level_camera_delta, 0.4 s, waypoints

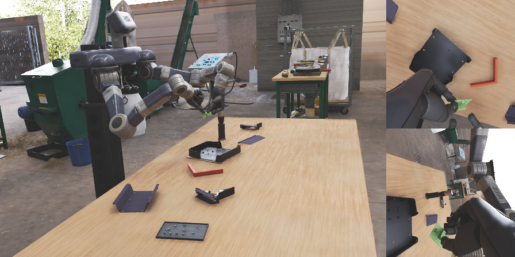R 22 323 1722, 60 76 24, -13 -21 97, 13, tips 15 27 125, 15 67 125, 6 44 74, -10 40 66, -21 39 60. L 56 346 1747, -68 43 -60, -31 -90 -30, 0, tips 15 -40 124, 17 -50 125, 6 -45 63, -10 -43 56, -22 -41 51. Base. Camera 580, -1 23 97, 100 6 0

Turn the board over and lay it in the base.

R509512503502499500499t500500500i500500500m500500500r500500500l500500500 L501500500t503488495i502507497m500500500r500500500l500500500
